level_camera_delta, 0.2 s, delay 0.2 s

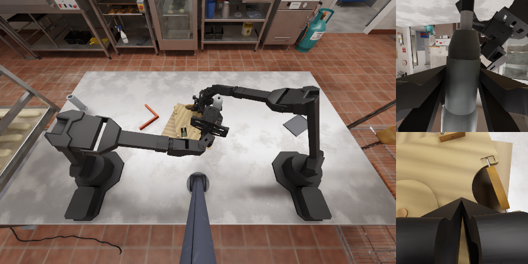R -28 602 495, -58 82 4, 7 0 100, 0. L 76 455 361, 36 20 91, -93 -4 37, 29. Head 0 60. Camera 1412, 0 87 50, 100 0 0

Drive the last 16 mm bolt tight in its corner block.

R500500500500500500500 L504499497501514503490
